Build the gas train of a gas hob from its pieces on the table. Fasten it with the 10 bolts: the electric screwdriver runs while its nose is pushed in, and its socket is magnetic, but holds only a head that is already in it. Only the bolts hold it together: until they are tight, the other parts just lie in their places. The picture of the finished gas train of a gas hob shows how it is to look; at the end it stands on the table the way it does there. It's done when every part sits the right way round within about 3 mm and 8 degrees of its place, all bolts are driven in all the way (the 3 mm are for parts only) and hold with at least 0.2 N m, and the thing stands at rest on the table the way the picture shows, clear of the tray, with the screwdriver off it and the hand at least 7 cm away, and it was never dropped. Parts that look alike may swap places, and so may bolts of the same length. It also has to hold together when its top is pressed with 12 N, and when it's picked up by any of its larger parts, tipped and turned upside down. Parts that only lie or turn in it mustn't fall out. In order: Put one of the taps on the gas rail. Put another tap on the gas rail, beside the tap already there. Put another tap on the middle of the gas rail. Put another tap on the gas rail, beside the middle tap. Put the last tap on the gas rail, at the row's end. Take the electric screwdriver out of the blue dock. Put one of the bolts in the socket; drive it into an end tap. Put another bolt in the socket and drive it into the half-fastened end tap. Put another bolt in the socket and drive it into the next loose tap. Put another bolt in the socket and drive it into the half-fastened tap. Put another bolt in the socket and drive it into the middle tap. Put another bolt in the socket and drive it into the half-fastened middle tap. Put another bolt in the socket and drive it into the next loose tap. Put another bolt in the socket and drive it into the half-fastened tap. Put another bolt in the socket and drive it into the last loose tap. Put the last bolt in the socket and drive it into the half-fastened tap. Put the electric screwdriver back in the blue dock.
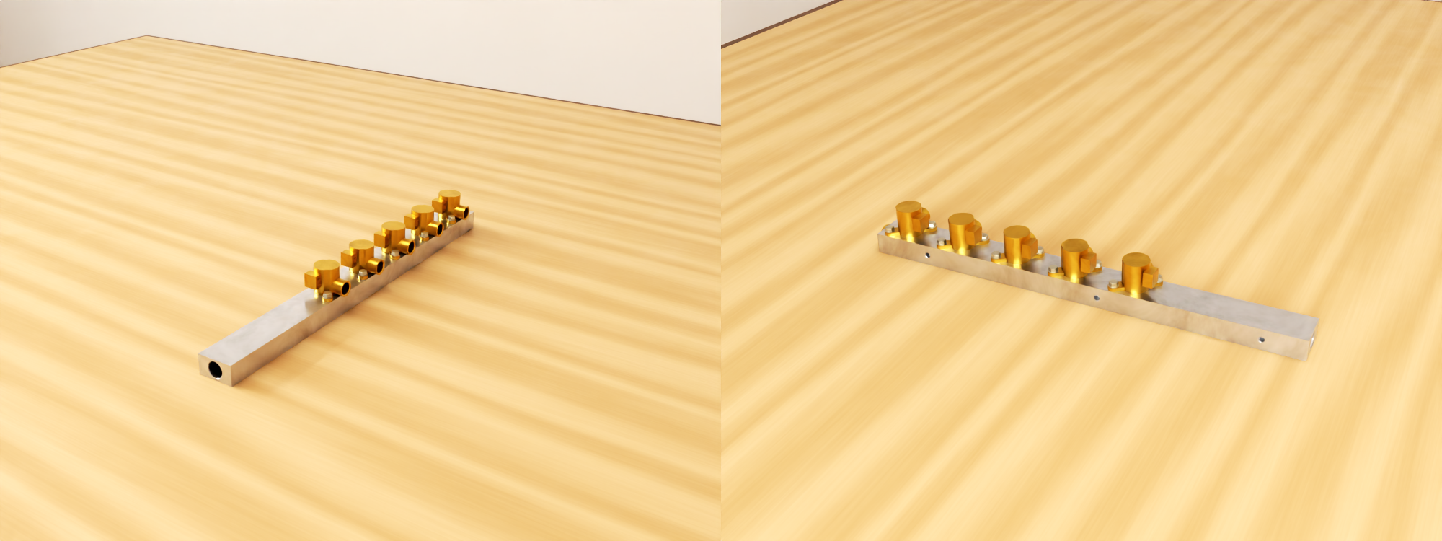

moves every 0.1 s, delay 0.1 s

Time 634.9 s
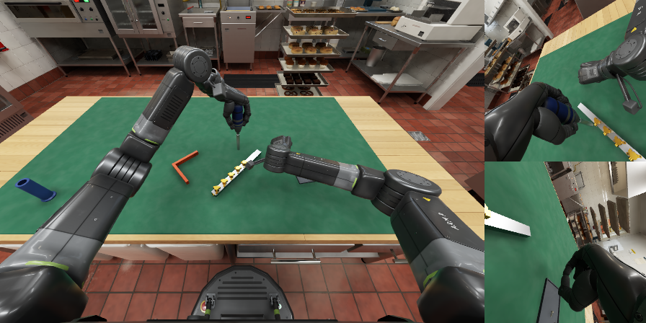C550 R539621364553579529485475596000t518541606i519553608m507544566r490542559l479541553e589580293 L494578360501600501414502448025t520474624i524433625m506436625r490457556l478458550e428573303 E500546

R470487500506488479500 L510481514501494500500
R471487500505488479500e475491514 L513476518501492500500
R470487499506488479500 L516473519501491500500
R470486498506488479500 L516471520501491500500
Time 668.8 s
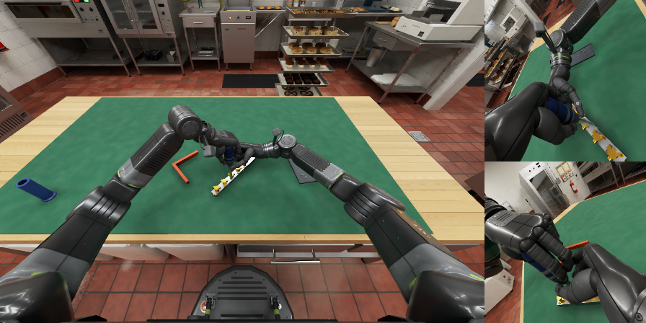C550 R487613343428532438435501576012t515528625i516568626m507544575r490540566l479539560e581593290 L486606343501600503414502449025t518474624i524434625m506436625r490457556l478458550e411593287 E500546

Rt500499500
Ri500495500
Rt500506499i500495499
Rt502520494i503484494m500500498r500500498l500500498 L500498499
Rt503531488i505473488m500500497r500500497l501500497
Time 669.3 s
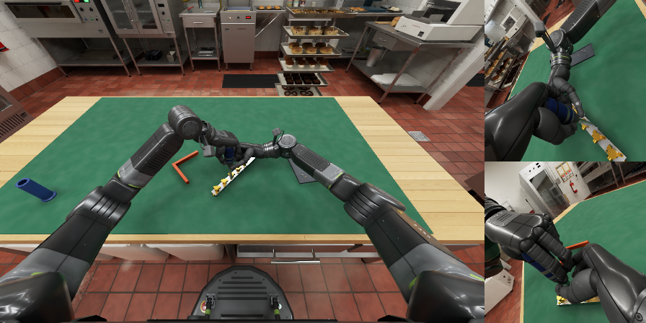C550 R487613343428532438435501576009t515529625i515563626m507544575r490540566l479539560e581593290 L486606343501600503414502449025t518474624i524434625m506436625r490457556l478458550e411593287 E500546

Rt504535484i506469484m500500497
Rm500500497r500500497l501501497
Rt504533485m500500497r500500497
Rm500500497l500500498
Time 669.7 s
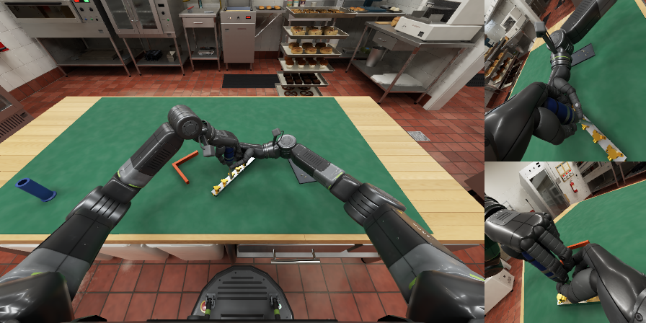C550 R487614342429532438434501576005t515532624i515561625m507544571r490540563l479539557e581593290 L486606343501600503414502449025t517474624i524434625m506436625r490457556l478458550e411593287 E500546

Rm500500497r500500497l500500498 Lt502466486
Rm500500497l500500498
Rm500500497r500501497l500501498
Rm500500497l500501498e452550474
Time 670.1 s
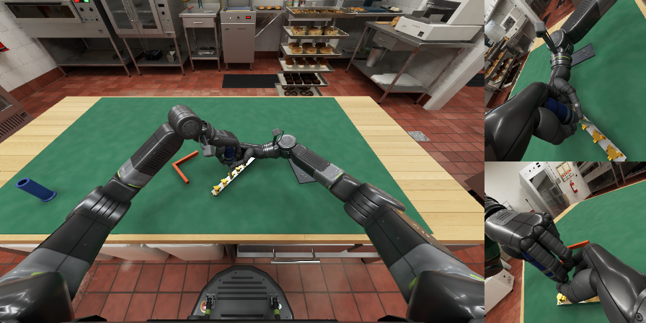C550 R487614343429532438434501576005t515532624i515561625m507544567r490540559l479540553e581593290 L486606343501600503414502449025t517474624i524434625m506435625r490457556l478458550e411593287 E500546

Rm500500497r500501498l500501498
Ri506470485r500501498 Li498516495m500514494
R502502500498502500500m500501498l500501499
R501499500r500501499
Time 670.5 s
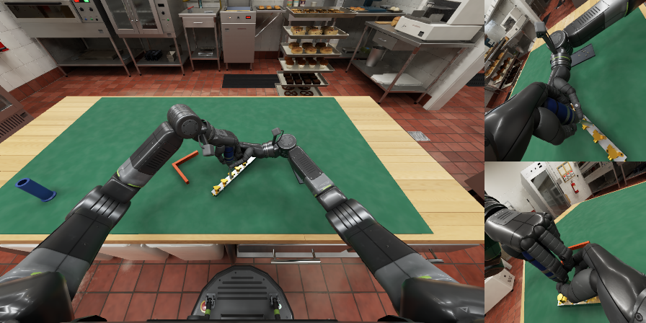C550 R486613342428532438435501576005t515532624i515561625m507544564r490541557l478541551e569606283 L486606343501600503414502449025t517474624i525434625m506435625r490457556l478458550e411592287 E500546

Rr499502499
Lt503466486m499515493
hold
hold
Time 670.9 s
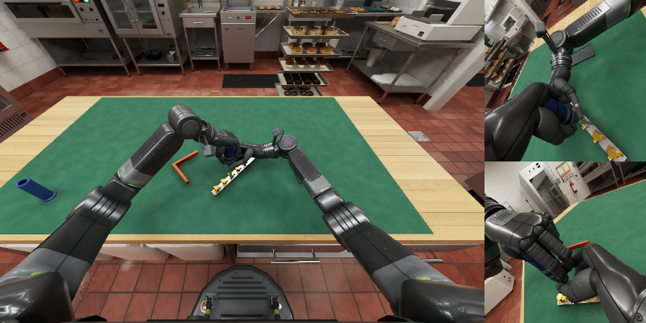C550 R487614343428531438435501576006t515532624i515561625m507545563r490543556l478542551e569606283 L486606343501600503414502449025t517474624i525434625m506436625r490457556l478458550e411593287 E500546

hold
hold
hold
Li497516494
hold
hold
Rt505533485 Lt504466487
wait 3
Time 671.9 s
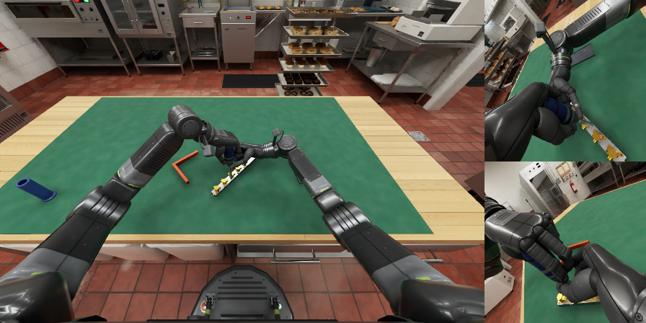C549 R491616346429531437434501575006t515532624i515561625m507545563r490543556l478542551e573608288 L490608347501600503414502449025t518474624i524434625m505436625r490457556l478458550e415595290 E500546

hold
hold
hold
hold
Ri506470486
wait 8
L500501499
R501499500 L500505499
R501500500i506470485 L500509499
R500500500 L500510498
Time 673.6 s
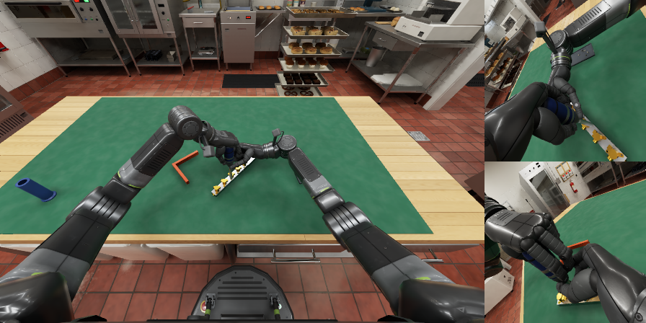C549 R491616346429531437434501575006t514533624i515562625m507545563r490543556l478542551e573608288 L490609347501600503414503449024t518474624i524434625m505436625r490457556l478458550e415595290 E500546

R500500500 L500512498500500500500
R500499500 L500511499i497516495
L500511499
R500498500 Lt501466486
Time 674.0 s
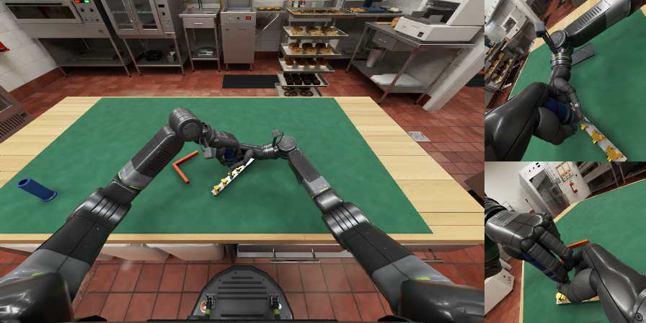C549 R491617347429531437434501575006t514533624i515562625m507545563r490543556l478542551e573608288 L490610348501600504414503449024t518474624i524434625m505436624r490457556l478458550e415596290 E500546

hold
R500498500
hold
R500498500
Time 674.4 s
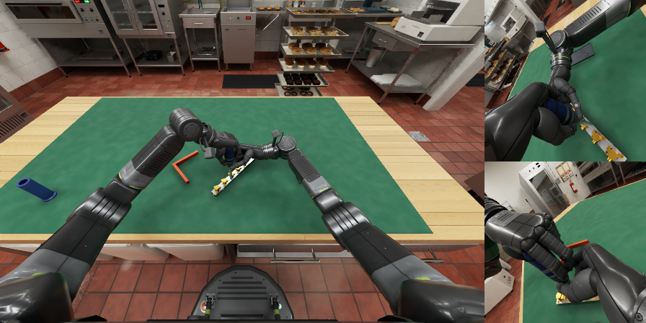C550 R487615343428531438435501576006t514533624i515562625m507545563r490543556l478542551e568606284 L486608344501600503414503450025t517475624i524434625m505436624r490457556l478458550e411594287 E500546

L500511498
R501498500
hold
hold
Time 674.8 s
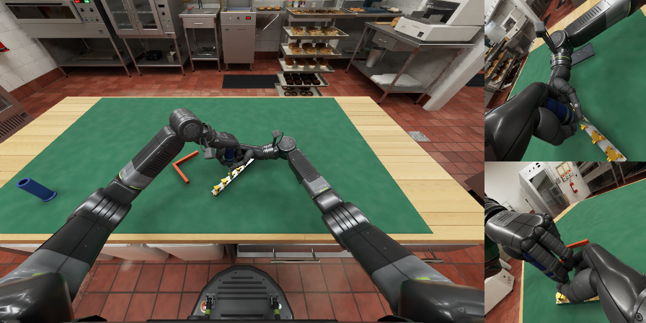C549 R491617347429531437434501575006t514533624i515562625m507545563r490543556l478542551e573608288 L490610348501600504414503449024t517475624i524434625m505436624r490457556l478458550e415596290 E500546

R500498501
hold
Rt506533485
R500498500 L499511499
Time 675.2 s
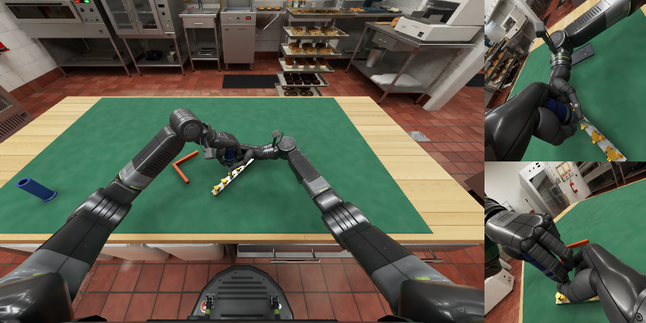C549 R491617347429531437434501575006t514533624i515562625m507545563r490543556l478542551e572608288 L490611348501600504414503449024t517475624i524434625m505436624r490457556l478458550e415596290 E500546

hold
Lt502465487
hold
L499511498
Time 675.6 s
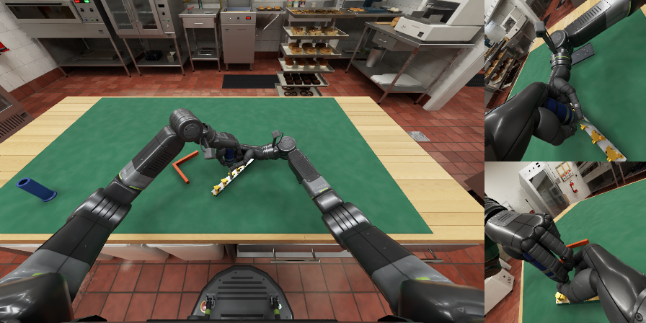C549 R491618347429531437434501575006t514533624i515562625m507545563r490543556l478542551e572608288 L490611348501600503414503449024t517475624i524434625m505436624r490457556l478458550e415596290 E500546

R500498500 L499512498
hold
R500498501
hold
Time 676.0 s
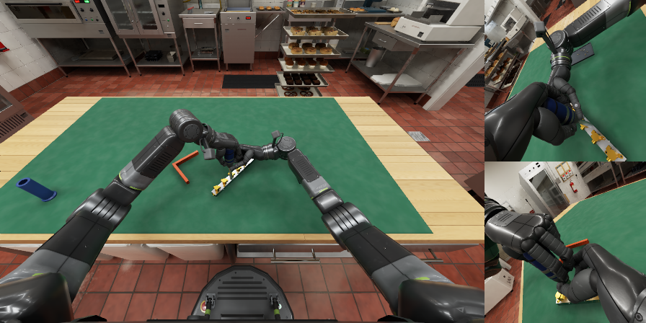C550 R487616343428531438435501576006t514533624i515562625m507545563r490543556l478542551e568606284 L486609344502600504414503450025t517475624i524434625m505436624r490457556l478458550e411594287 E500546

hold
Rt507533485
L500512498m501512495
R501498502
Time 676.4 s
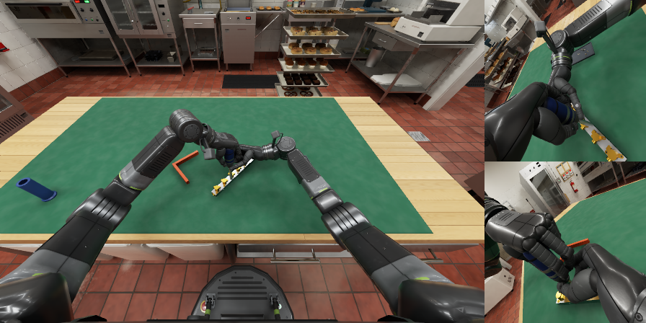C550 R486616343429531437434501575005t514533624i515561625m507545563r490543556l478542551e568606284 L486609344502600504414503449024t520475624i523434625m505437624r490457556l478458550e410594287 E500546

hold
hold
hold
hold
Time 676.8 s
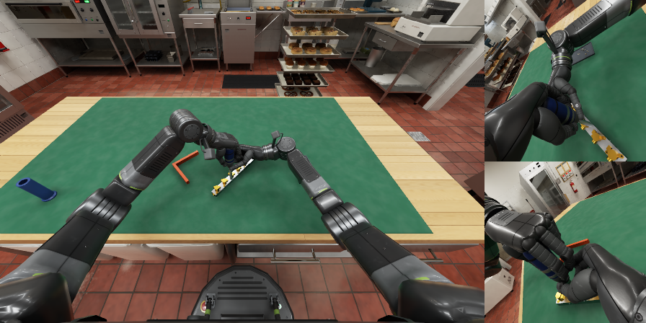C549 R490618347429531437434501575005t514533624i516561625m507545563r490543556l478542551e572608288 L490611348501600504414503449024t520475624i524434625m506437624r490457556l478458550e415596290 E500546

hold
hold
hold
hold
hold
hold
Ri506471486
hold
hold
hold
hold
hold
hold
hold
hold
Rt508533485
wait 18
L500508498
L500500498
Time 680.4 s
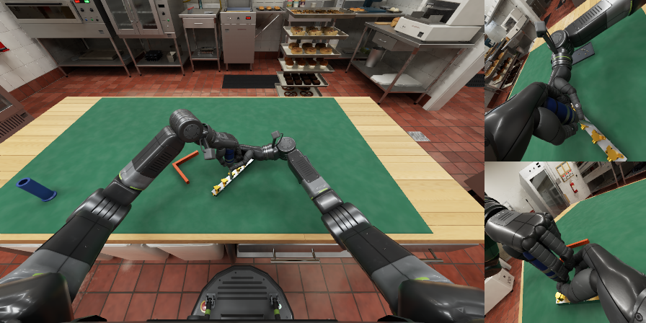C549 R490618347429531437434501575005t515533624i515561625m507545563r490543556l478542551e572608288 L490611348501600504414503449024t520475624i524434625m506437624r490457556l478458550e415596290 E500546

L500495498
Lm500514494
hold
R502500499
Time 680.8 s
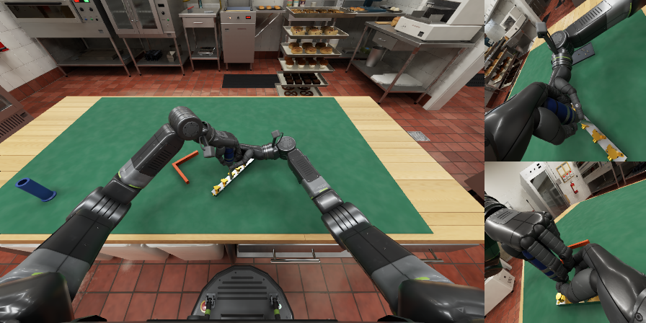C550 R486615343428531438434500576005t516533624i516560625m507545563r490543556l478542551e568606283 L486608344501600503414502449025t519474624i524433625m506436625r490457556l478458550e411593287 E500546

R502501499t503519493i503483494 L500499497
Rt500502500i500498500
Rt500499500i500501500
Rt501499500i500501500
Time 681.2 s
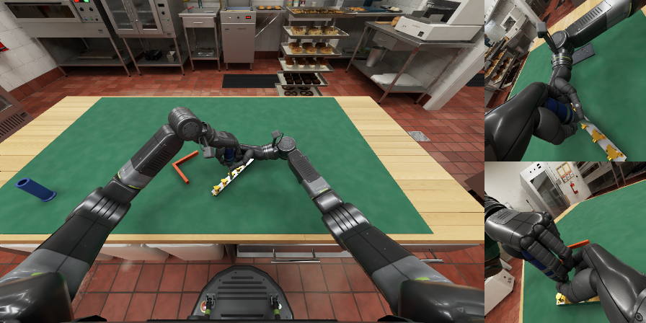C549 R490617346428531437434500575008t515531625i515562625m507545563r490543556l478542551e572608287 L490610347501600503414503449025t519474624i524433625m506436625r490457556l478458550e415595290 E500546

Rt501499499i500502499 Lm499515493
Rt500499499 Lt501466487
Rt500492500i500509500m500500502r500499502l500499501
Rt499490500i499511501m500499507r500498506l501498505
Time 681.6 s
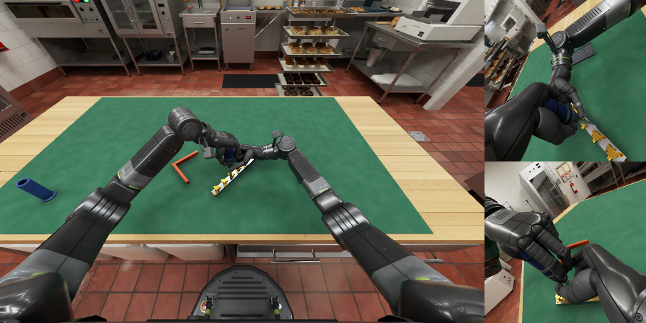C549 R491617346429531437434501575011t516529624i515564625m507545563r490543556l478542551e573608287 L490610347501600503414503449025t519474624i524433625m505436625r490457556l478458550e414595290 E500546

Rt500492500i500508501m499498508r500499505l500499503
R500499499m499499507r500499503l501498505
Rt500499500m499500505r500500502l501499504
Rt499500500r500500502
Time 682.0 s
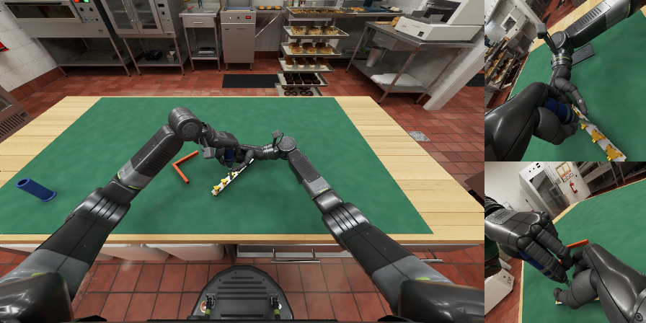C550 R487616343428531438435501576024t516520624i515574626m506543571r490541561l478540556e568606283 L486608343501600503414503450025t519474624i524433625m505436625r490457556l478458550e410593286 E500546

R500500499501500499500m500500502r500500502
R502503500502501496500t500501500r500500502l500500502
R505506502504501493500r500500502
R509509506505501490500r500500502
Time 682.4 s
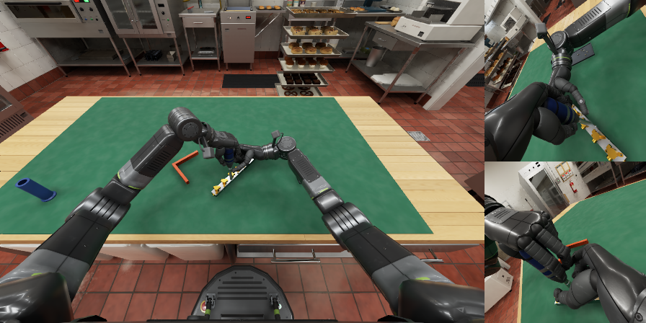C549 R491618347429533438435501576024t515520624i515574626m506543574r490541563l479539559e573608287 L489610347501600503414503449025t519474624i524433625m505436625r490457556l478458550e414595290 E500546

R513509510506501489500
R519508515507502488500r500499501
R522507517507502487500
R522505518507502487500
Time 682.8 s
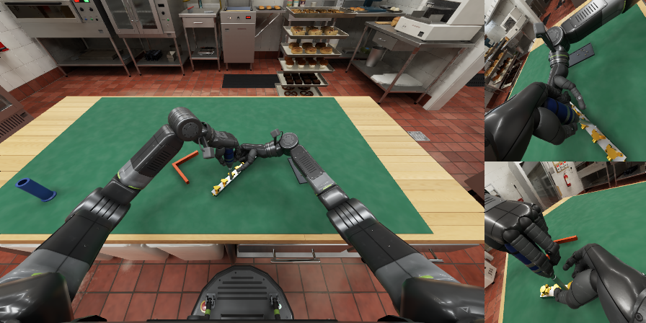C549 R497623352435550443437505577023t515520624i515574626m506543574r490540566l479539560e577603290 L489610347501600503414503449025t519474624i524433625m505436625r490457556l478458550e414595290 E500546

R521505518507501488500
R520506517507501489500
R518509514505501490500
R513511509504501493500
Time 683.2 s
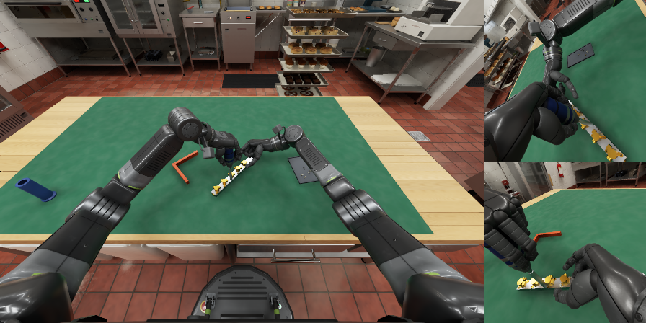C550 R501624355442564449439508579023t515520624i515574626m506543574r490540566l479539560e575597289 L486608343501600503414503450025t519474624i524433625m505436625r490457556l478458550e410593286 E500546

R508513505502501496500
R502514501
R500513500
R499509500501500500500
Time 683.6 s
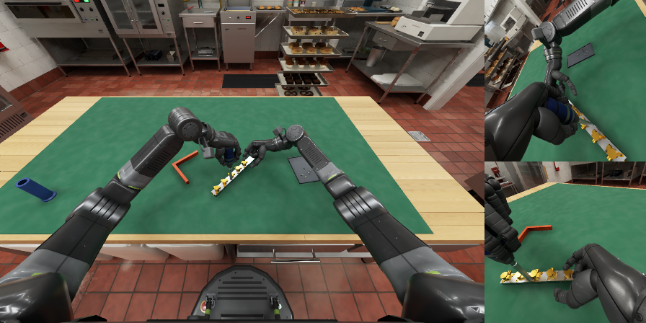C550 R505631358446569452441509580023t515520624i515574626m506543574r490540566l479539560e574597290 L486608343501600503414503450025t519474624i524433625m505436625r490457556l478458550e410593286 E500546

R500507500i499500500
R501506499
Ri498503500
Ri497504500
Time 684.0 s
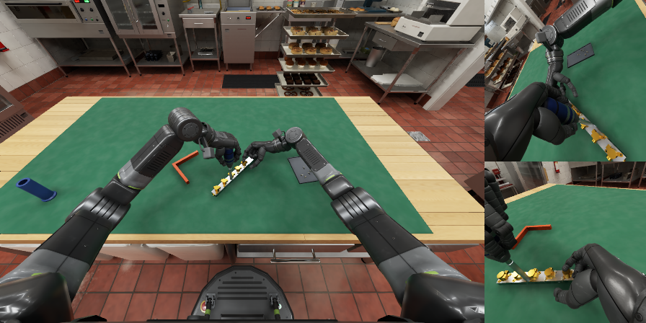C550 R504631359445569453441507580022t515520624i517571625m506543574r490540566l479539560e573597290 L486608343501600504414503450025t519474624i524433625m505436625r490457556l478458550e410593287 E500546

hold
R502505498i496505501 Lt502466486
hold
Ri496506501
Lt502466487
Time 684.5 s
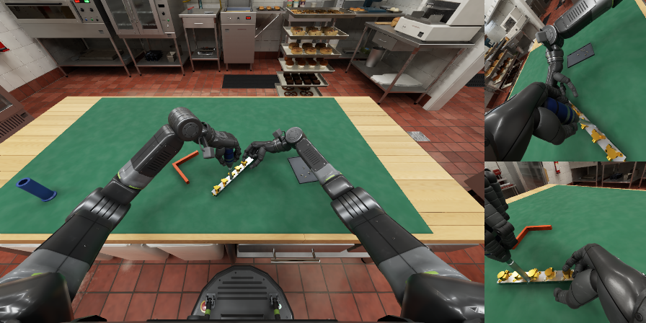C549 R508633363445569453440507580022t515520624i516571625m506543574r490540566l479539560e578599294 L489610347501600504414503449024t519474624i524433625m505436625r490457556l478458550e415595290 E500546

hold
Ri496507500
hold
Ri495508500 Li498517494
Ri495508501
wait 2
Ri496509500
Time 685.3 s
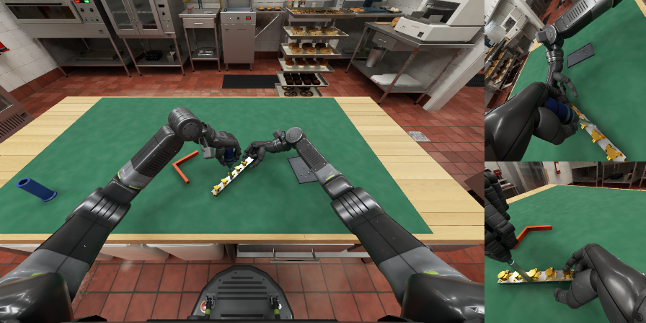C549 R508633363445569453440507580022t515520624i515572625m506543574r490540566l479539560e578599294 L490610347501600504414503449024t520474624i524433625m505436625r490457556l478458550e415595290 E500546

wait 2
Ri495510500 L501498500
L501497500
Ri495510501
L500496500
Lt501466487
Ri496511500 L501495500
R502507499
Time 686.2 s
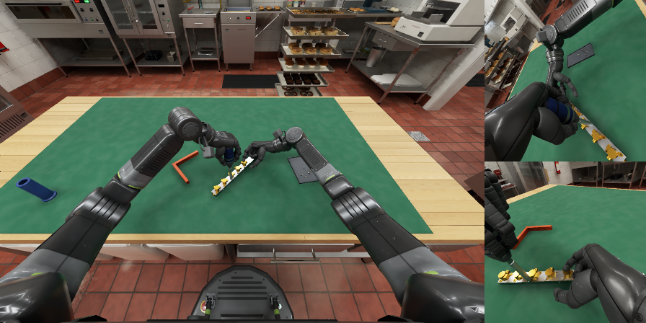C550 R505631359445569453440507580022t515520624i515572625m506543574r490540566l479539560e574597290 L486607344501600504414503449024t520474624i524433625m505436625r490457556l478458550e410593287 E500546

L501496499
Ri495511500 L500497500
L500496500
Ri495512500 L500494500
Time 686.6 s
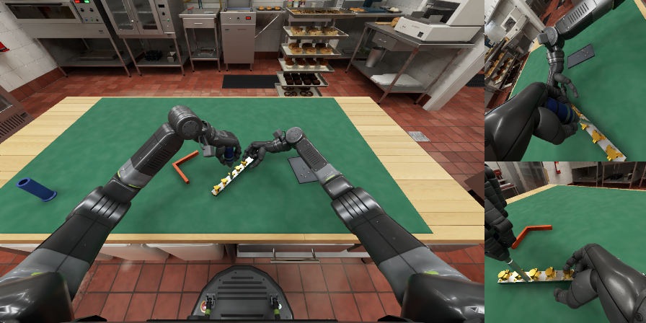C550 R505631359445569453440507580023t515520624i515572625m506543574r490540566l479539560e573597290 L486606344501600503414503450024t520474624i524433625m505436625r490457556l478458550e411593288 E500546

L500490500
R501504499i495512501 L500484500
R501501499 L501478500
R501493499 L501471500
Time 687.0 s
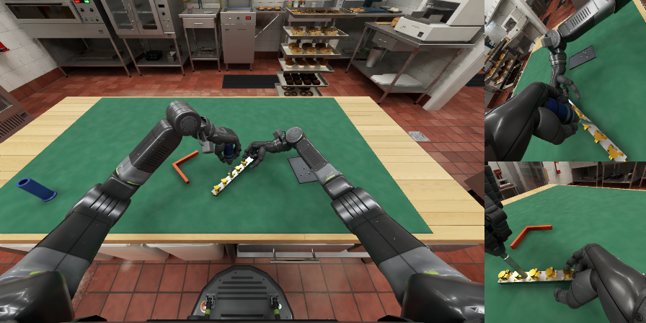C550 R505631359445569453440507580023t515520624i515573625m506543574r490540566l479539560e574597290 L486602344501600504414503449024t520474624i524433625m505436625r490457556l478458550e411591289 E500546

R501486500i496512500 L502466499
R500482500i498505499 L501464499
R501482499i502493499 L501463497
R501488498i502489499 L500466497
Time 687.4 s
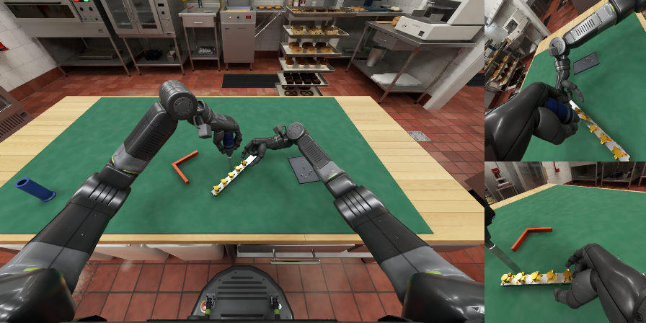C550 R505626358446569453441508580028t515520624i512584626m506543574r490540566l479539560e575596290 L486589343501600503414503450024t520474624i524433625m505436625r490457556l478458550e412585292 E500546

Ri502491500 L499472498
Ri501495500 L499480499
L499487500
hold
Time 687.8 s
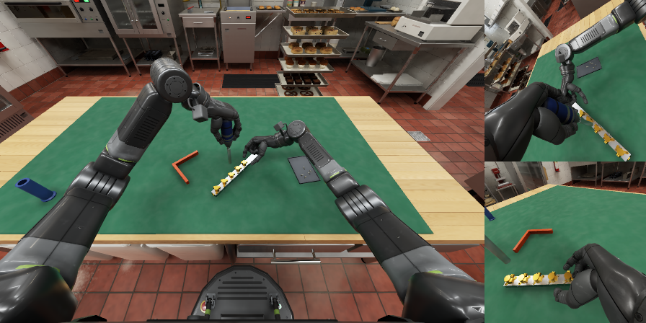C550 R505624359446570453441508580023t515520624i515574626m506543574r490540566l479539560e576595290 L486580343501600503414503449024t520474624i524433625m505436625r490457556l478458550e413579296 E500546

hold
L500498498
hold
hold
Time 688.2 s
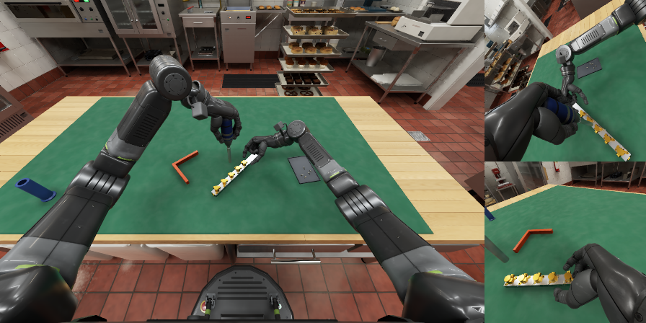C550 R505624358446569453441508580023t515520624i515574625m506543574r490540566l479539560e576595290 L486579343501600503414503450024t520474624i524433625m505436625r490457556l478458550e414579296 E500546

hold
hold
Li497518494
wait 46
Lt500466487
hold
hold
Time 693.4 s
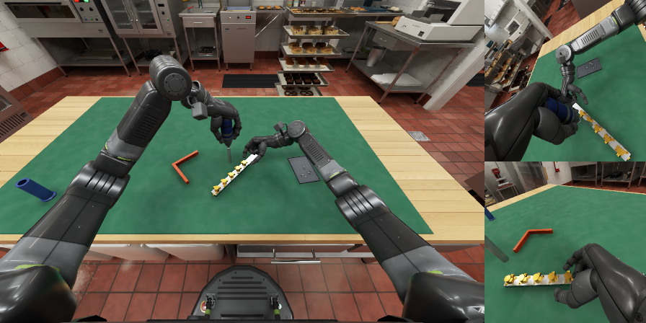C550 R505624358446569453441508580023t515520624i515574625m506543574r490540566l479539560e576595290 L486579343501600503414503450024t519474624i524433625m505436625r490457556l478458550e414579296 E500546

hold
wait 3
Lm501515492
hold
Lm500515493
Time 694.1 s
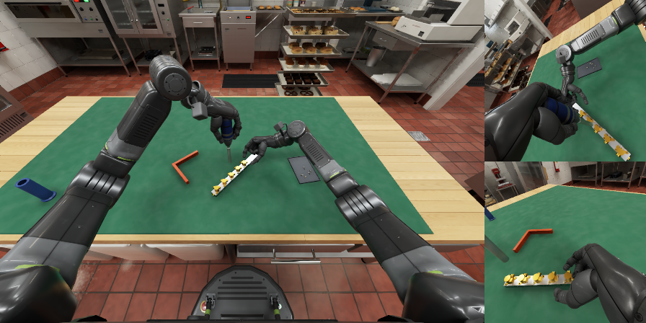C550 R505624358446569453441508580023t515520624i515574625m506543574r490540566l479539560e576595290 L486579343501600503414503450025t519474624i524433625m506436624r490457556l478458550e414579296 E500546

Lt501466487m499515493
hold
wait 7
Lt502466487
hold
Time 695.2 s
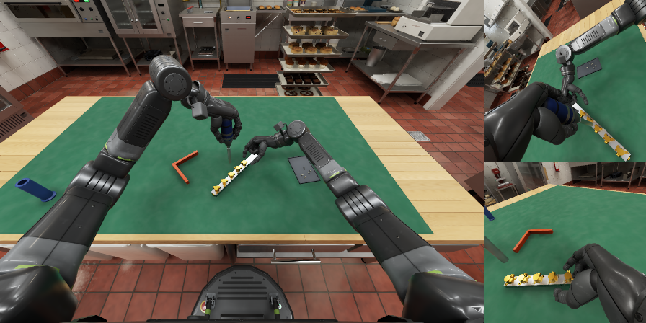C550 R505624358446569453441508580023t515520624i515574625m506543574r490540566l479539560e576595290 L486579343501600503414503450025t519474624i524434625m507436624r490457556l478458550e414579296 E500546

hold
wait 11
Rt500496501i500504501
Rt500487502i500515502
Rt500476501i500525500
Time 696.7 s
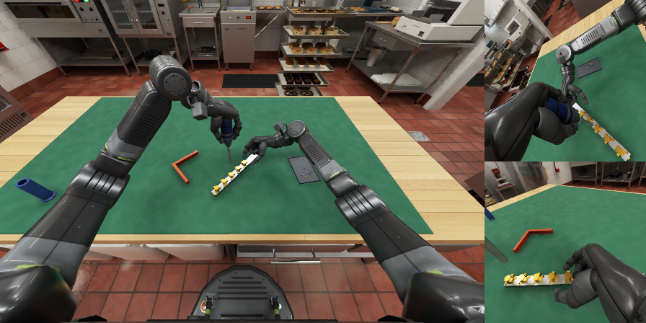C550 R505624358446569453441508580027t515518625i515576626m506543574r490540566l479539560e576595290 L486579343501600503414503450025t520474624i524433625m507436624r490457556l478458550e414579296 E500546

Rt500473498i500526497
Rt500480497
hold
hold
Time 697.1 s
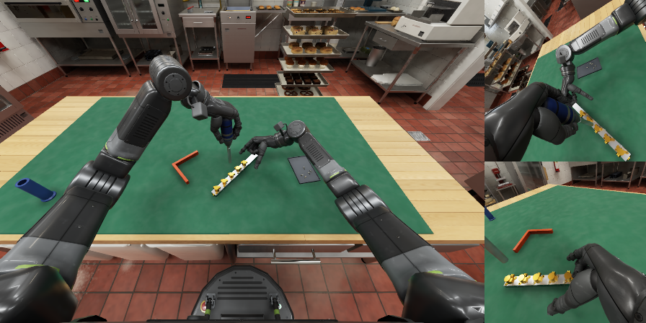C550 R505624358446569453441508580067t515492624i515604624m506543574r490540566l479539560e576595290 L486579343501600503414503450025t520474624i524433625m507436624r490457556l478458550e414579296 E500546

hold
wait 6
R502499499501499499500t500509501i500496501
R506499499502497499500t500515502i500490502
R512499500505494499500t500515499i500489501
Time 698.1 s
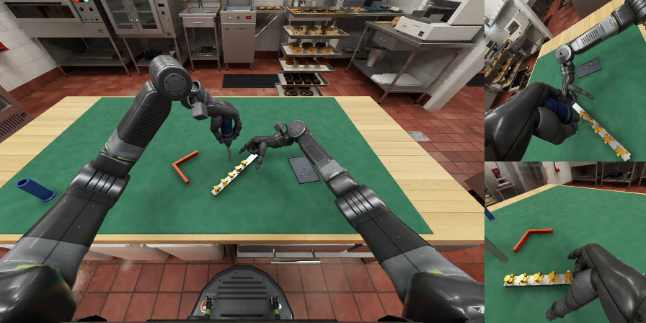C550 R506624358447570453440508580065t515493624i515603625m506543574r490540566l479539560e576595290 L486579343501600503414503450025t520474624i524433625m507436624r490457556l478458550e414579296 E500546

R521499500508490498500t500512494i500487496
R530500500511485497500t500511487i500489492e508487505
R539501500514482496500t501511484i501488485
R543502500516480496500t501510488i501489486 L500498499
